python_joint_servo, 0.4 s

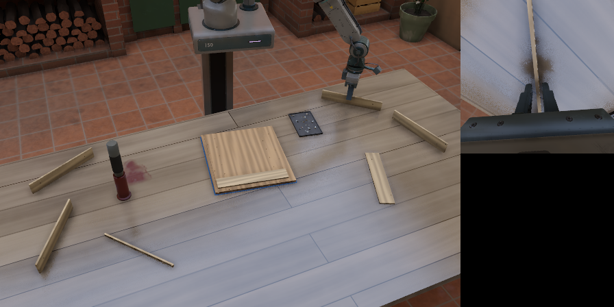R joints -47 66 11 76 -15 39 4, 425 491 43, 0 1 -100, 86 -51 0, 17. Torso joints 604. Base. Camera 1883 -232 1097, -74 11 -66, 15 99 0
arm.servo_j([-0.817, 1.157, 0.189, 1.319, -0.269, 0.685, 0.064])
arm.gripper.move(0.017)
torso.move(0.604)
base.move(0.000, 0.000, 0.000)

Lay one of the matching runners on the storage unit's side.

arm.servo_j([-0.921, 1.201, 0.090, 1.293, -0.310, 0.663, 0.160])
